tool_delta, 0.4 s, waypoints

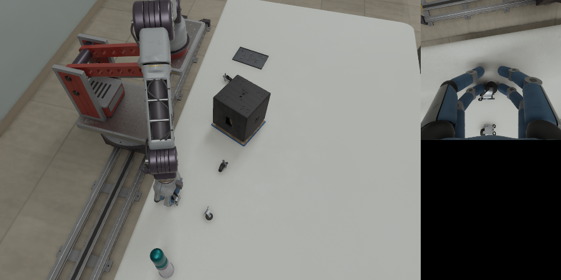R -142 984 413, -5 100 2, 38 0 93, 23, tips 18 -19 147, 18 20 146, -18 20 147, -18 -20 147. Base. Camera 1001, 0 84 54, 100 0 0

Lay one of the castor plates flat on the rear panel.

R500500500500500500487t500508500i500494501m500499500r500501499
